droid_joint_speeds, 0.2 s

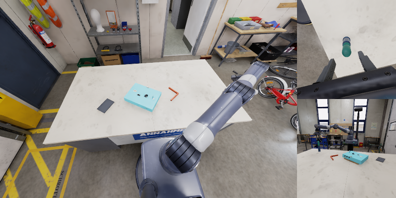R joints 56 78 10 0 92 34, 448 -569 244, 0 1 -100, 100 0 0, 62. Torso joints 586. Base. Head -6 54. Camera 14 144 843, 58 -6 -81, -10 -99 0

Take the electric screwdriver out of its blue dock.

[0.00, 0.01, 0.07, 0.00, -0.08, 0.00, 0.43, 0.000, 0.000, 0.000, 0.00, 0.00, 0.00]
